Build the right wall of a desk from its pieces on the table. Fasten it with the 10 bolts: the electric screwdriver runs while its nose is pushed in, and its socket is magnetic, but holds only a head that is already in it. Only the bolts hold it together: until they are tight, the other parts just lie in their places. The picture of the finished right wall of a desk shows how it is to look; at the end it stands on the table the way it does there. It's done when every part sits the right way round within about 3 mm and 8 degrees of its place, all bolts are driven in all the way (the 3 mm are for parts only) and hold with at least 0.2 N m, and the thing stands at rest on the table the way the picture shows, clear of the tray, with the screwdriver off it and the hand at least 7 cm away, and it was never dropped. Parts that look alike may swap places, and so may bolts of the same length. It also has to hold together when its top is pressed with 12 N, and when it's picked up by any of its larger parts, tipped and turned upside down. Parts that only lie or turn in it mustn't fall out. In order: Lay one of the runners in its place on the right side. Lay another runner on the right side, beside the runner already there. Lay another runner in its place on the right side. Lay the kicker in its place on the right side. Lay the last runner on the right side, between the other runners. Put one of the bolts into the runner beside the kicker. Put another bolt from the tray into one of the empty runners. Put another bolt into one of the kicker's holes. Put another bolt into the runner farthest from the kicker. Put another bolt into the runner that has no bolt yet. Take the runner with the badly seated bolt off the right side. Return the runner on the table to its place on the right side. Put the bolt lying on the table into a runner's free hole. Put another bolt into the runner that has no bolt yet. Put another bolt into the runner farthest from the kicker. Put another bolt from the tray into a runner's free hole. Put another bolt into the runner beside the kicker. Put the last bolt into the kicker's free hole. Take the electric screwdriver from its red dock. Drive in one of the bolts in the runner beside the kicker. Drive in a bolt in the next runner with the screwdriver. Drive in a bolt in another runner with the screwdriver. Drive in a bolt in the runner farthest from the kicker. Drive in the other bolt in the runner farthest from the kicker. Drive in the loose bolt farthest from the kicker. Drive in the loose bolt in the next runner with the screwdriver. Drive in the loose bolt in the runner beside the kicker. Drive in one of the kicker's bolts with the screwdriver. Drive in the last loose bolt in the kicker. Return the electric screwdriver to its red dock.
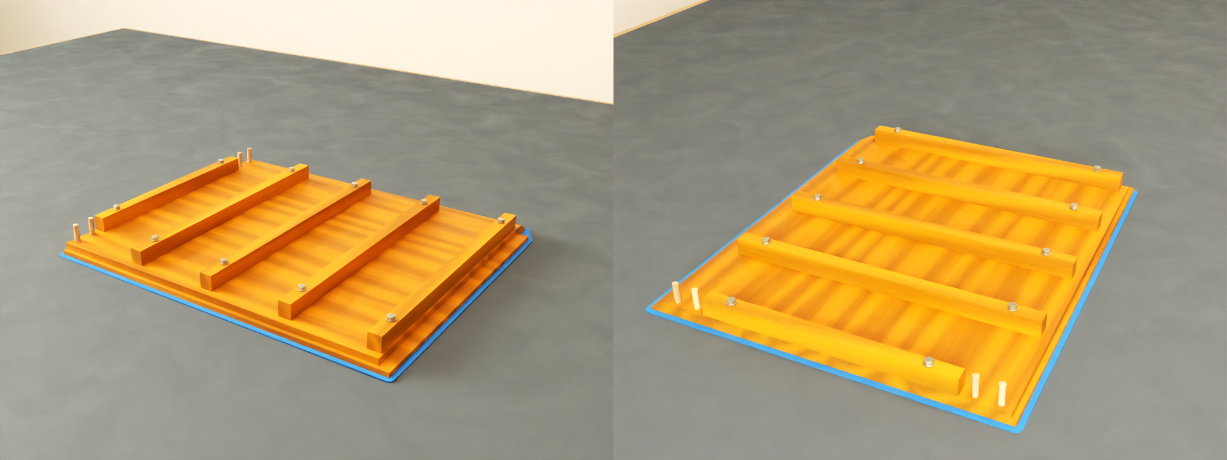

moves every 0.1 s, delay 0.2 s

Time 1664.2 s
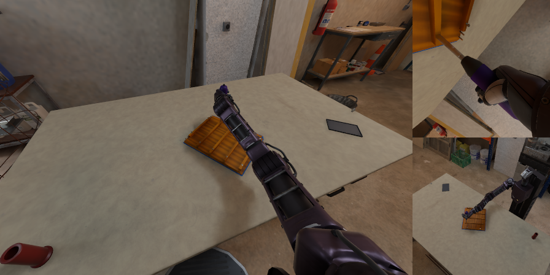C545 R530591407566517573425520563000t513544599i519546602m504529598r490541602l478538590e550591305 E495545

Rm500498499
R499504499
Rm500498498
hold
hold
hold
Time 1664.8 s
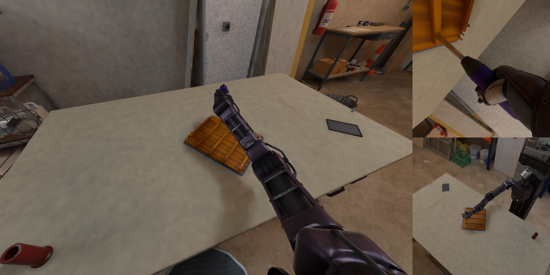C545 R530591407566517573425520563000t513544599i519546602m504529598r490541602l478538590e549591305 E495545

Rm500499500
hold
Rl502499499e493507496
Rm500499499
hold
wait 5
